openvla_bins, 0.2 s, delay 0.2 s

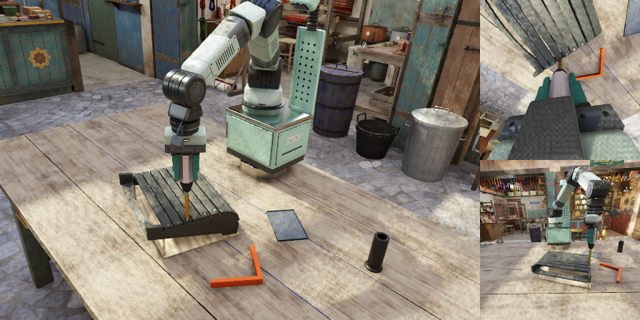R -135 36 917, -5 87 49, 99 -1 13, 35. Camera 713, 5 -88 -47

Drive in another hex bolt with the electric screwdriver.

128 127 128 128 128 128 0
